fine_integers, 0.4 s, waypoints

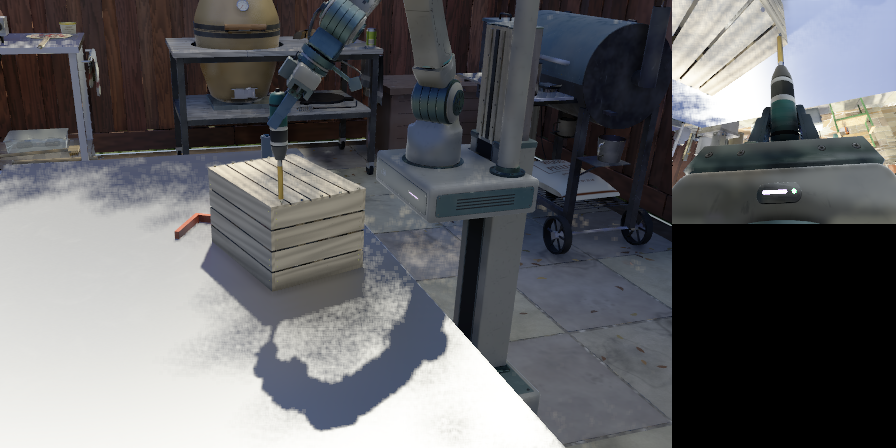R 563 314 364, 55 -13 -82, 25 97 1, 34. Base. Camera 855 1555 662, -30 -88 -37, -95 31 2
56330,31385,36396,3189,25210,-875,3402,0,0,0

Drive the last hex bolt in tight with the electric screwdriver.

56303,31391,35755,3187,25208,-870,14,1,1,-2
